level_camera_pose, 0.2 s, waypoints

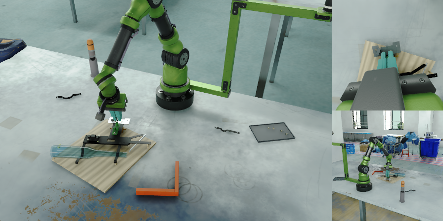R -186 717 925, 6 94 34, 99 -1 -13, 6. Camera 787, 0 60 80, 100 0 0
R454679481506594534599499487006

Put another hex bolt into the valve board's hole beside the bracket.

R453681481506594534599499487000
